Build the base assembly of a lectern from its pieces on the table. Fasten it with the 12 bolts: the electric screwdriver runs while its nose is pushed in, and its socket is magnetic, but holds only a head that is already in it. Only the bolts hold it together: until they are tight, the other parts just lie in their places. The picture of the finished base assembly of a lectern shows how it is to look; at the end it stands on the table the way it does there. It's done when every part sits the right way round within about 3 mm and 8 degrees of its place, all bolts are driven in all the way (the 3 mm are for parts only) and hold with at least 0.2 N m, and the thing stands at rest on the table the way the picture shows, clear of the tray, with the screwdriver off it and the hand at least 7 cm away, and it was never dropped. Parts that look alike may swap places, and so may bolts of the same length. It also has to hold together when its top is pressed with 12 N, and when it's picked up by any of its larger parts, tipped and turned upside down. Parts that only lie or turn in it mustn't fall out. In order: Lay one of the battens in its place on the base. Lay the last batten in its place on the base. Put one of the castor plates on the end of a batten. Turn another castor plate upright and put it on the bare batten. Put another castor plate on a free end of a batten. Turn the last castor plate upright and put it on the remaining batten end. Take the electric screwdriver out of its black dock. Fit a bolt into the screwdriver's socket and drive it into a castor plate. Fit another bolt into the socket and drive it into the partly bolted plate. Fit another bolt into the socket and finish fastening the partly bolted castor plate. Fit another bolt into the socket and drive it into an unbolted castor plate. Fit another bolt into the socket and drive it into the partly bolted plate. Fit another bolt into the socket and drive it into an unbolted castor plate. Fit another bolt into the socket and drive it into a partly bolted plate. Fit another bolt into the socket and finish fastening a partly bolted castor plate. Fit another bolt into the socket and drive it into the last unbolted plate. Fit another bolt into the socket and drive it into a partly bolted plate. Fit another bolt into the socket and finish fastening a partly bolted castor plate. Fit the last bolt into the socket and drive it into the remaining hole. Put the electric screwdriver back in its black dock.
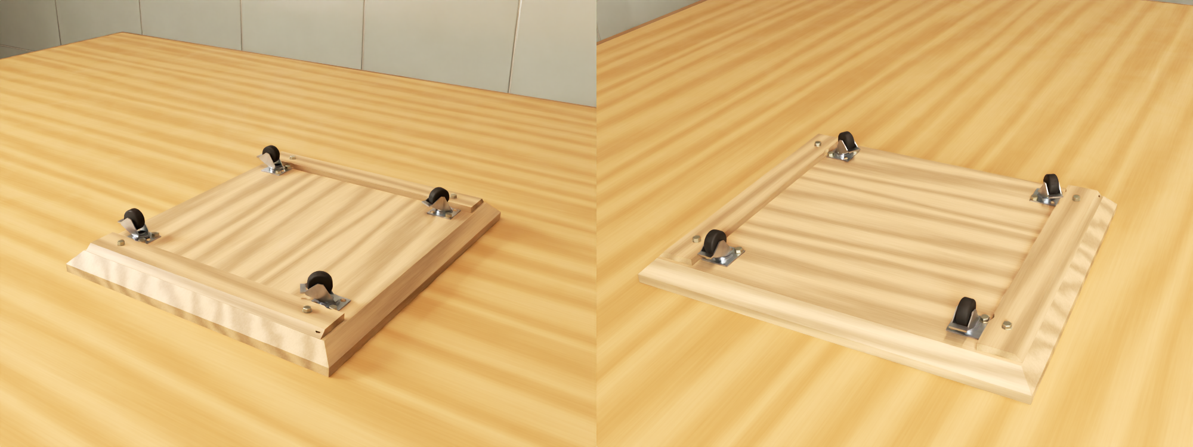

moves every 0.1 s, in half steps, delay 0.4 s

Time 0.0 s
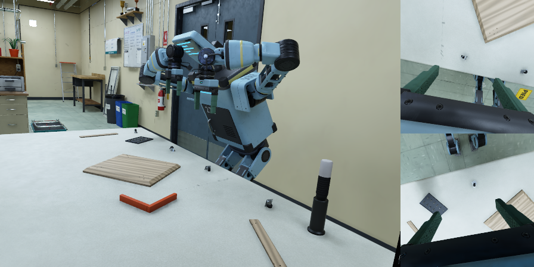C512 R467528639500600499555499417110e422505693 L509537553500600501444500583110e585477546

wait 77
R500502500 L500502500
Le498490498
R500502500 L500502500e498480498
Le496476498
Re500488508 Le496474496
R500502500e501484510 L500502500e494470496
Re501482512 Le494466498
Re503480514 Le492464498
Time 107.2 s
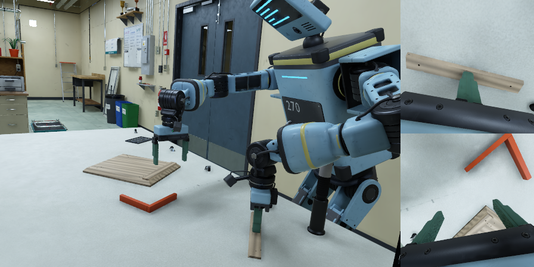C512 R479576496501600500415501447100e520510560 L547602435501600499516500599000e601516390

L483508553
L481508551
L481508551
L481508551
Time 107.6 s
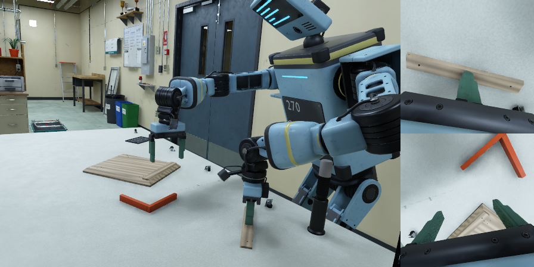C512 R478575496501600500415501447100e521509559 L543602445501600499516501599000e593518394

L481506553
L483506553e460510530
L483506551
L483508549
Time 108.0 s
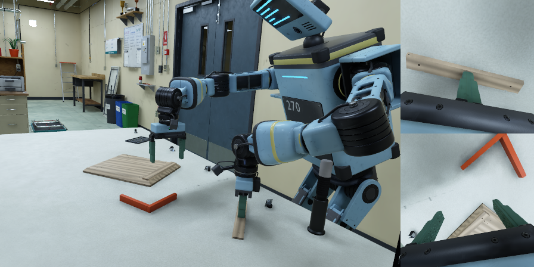C512 R478575496501600500415501447100e521509559 L539602455501600499516501599000e585521399

L483508549
L483508549
L485508551
L485508553
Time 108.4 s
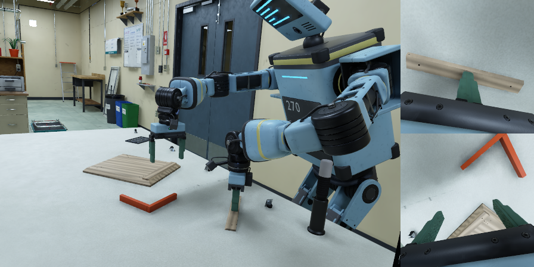C512 R478575496501600500415501447100e520509559 L535602465501600499516501599000e578523405

L485506553
L483506553e468506540
L483504551
L483506551
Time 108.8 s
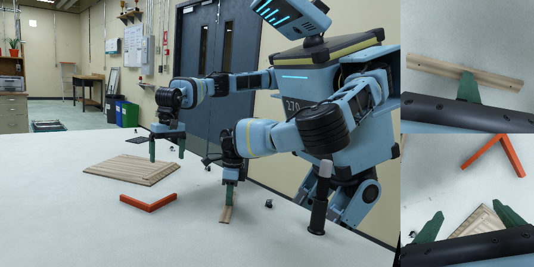C512 R478575496501600500415501447100e520509559 L531602474501600499516501599000e571525412

L483506551
L481506549
L481506549
L483506549
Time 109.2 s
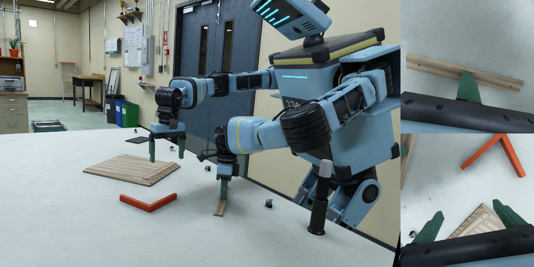C512 R478575496501600500415501447100e521509559 L528602484501600499517501599000e565526420

L485506547
L486506541
L488502535
L491496525e487494521
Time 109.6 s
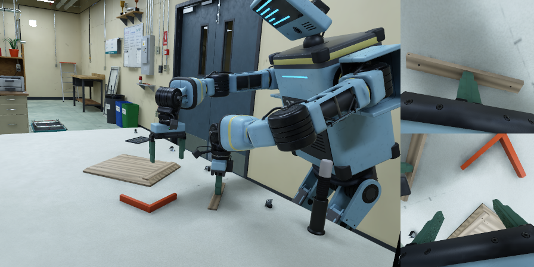C512 R478575496501600500415501447100e521509559 L523602494501600499516501599000e560528429

L495484516
L498470506
L500462502
L500460502
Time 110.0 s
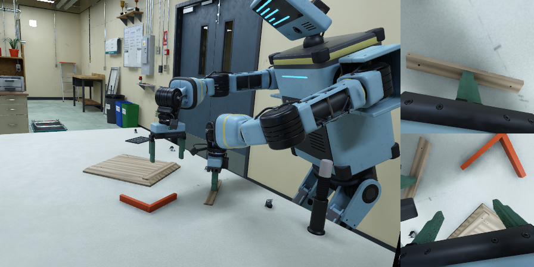C512 R478575496501600500415501447100e521509559 L521601501501600499517500599000e557529435

L500464502
L500474502
L500484500
L500494500
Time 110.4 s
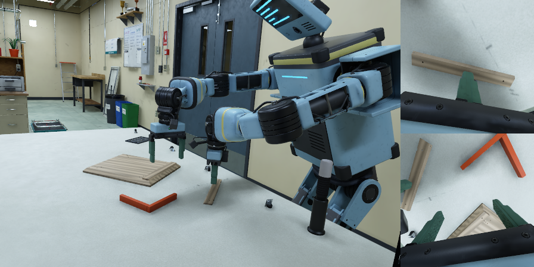C512 R478575496501600500415501447100e521509559 L521594502500600500517500599000e556525435

hold
hold
hold
hold
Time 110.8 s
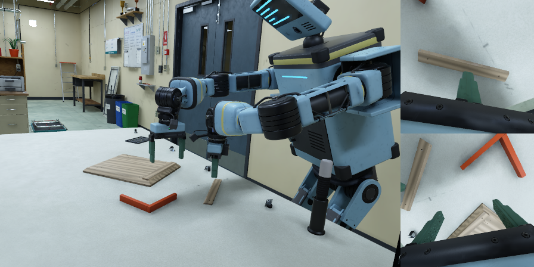C512 R478575496501600500415501447100e520509559 L521590502501600500517500599000e555523434

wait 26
Le494482500
Le486462501
Le484452503
Le484452507
Le487454509
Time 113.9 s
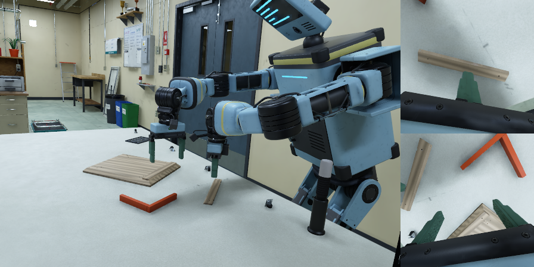C512 R478575496501600500415501447100e521509559 L521590502501600500517500599000e555522434

hold
hold
hold
hold
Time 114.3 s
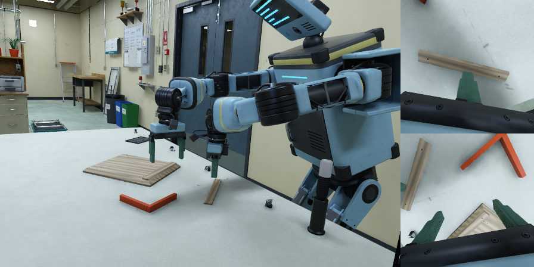C512 R478575496501600500415501447100e520510559 L521590502501600500517500599000e551512436

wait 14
L500496494
L497494488
L494494472
L491496452502502500500
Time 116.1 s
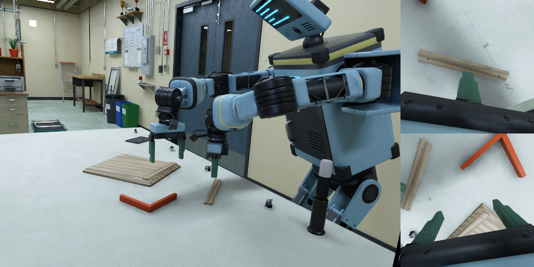C512 R478575496501600500415501447100e520510559 L521590502501600500517500599000e551511436

L486502431e523490451
L483508415502502500500
L481512409504502500500
L481514411
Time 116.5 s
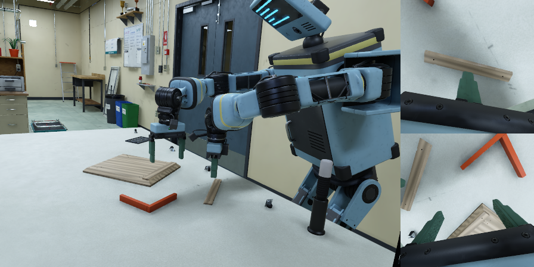C512 R478575496501600500415501447100e520510559 L519589496501600500517500599000e553510431

R502498502500498500500 L483516425502502498500
R508496508500496500460 L487520443
R519498517500490500460 L492520464500500500500e509502489
R532502526500484500460 L497518484
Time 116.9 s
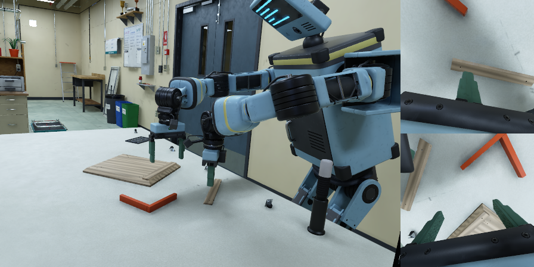C512 R478575496501600500415501447100e520510559 L516591477501600503518497598000e561510419

R548510539498476502460 L498514494
R565518550498470502460 L500512498
R572524558500468500460
R572528562500466500465
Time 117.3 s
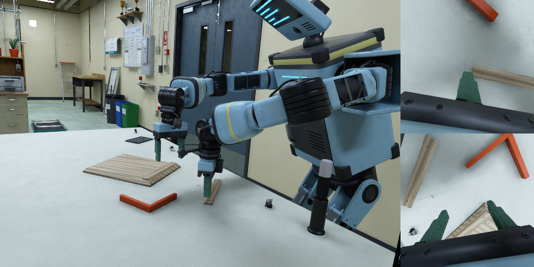C512 R482575500500600500419501441064e518509567 L514595468501600503519497598000e563511416

R572530562498464500500
R572530560498464500500
R572530558498464500500
R572528560500464500500
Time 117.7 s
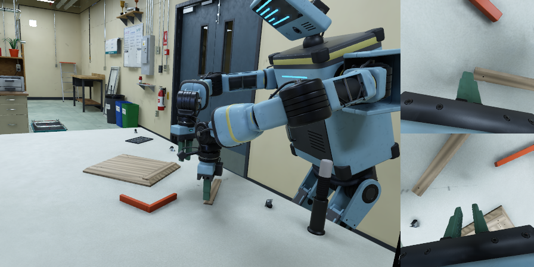C512 R496579512499600499436498423007e515511586 L514596468502600503519497598000e563512416

R572528560500466498500
R569530556498468498500
R559530545498474500500
R542528534500480500500
